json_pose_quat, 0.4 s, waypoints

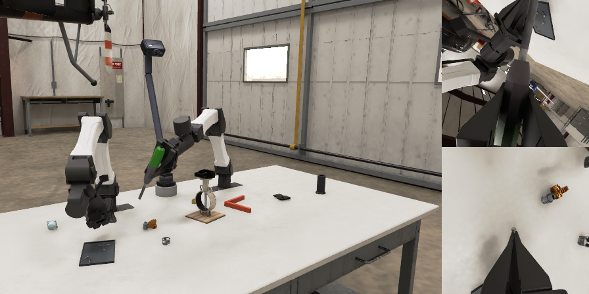R 304 -373 55, -5 53 -85, 56 72 42, 1. L 344 -256 207, 26 -91 -32, 79 39 -47, 30. Camera 1438 -815 511, -77 61 -17, 62 79 2
{"right": {"position": [0.304, -0.373, 0.055], "rotation": [0.101, -0.274, -0.922, -0.256], "gripper": 0.001}, "left": {"position": [0.344, -0.256, 0.207], "rotation": [0.358, 0.304, 0.754, -0.459], "gripper": 0.030}}

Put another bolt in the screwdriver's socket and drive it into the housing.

{"right": {"position": [0.284, -0.344, 0.058], "rotation": [0.165, -0.442, -0.828, -0.301], "gripper": 0.000}, "left": {"position": [0.344, -0.255, 0.207], "gripper": 0.020}}
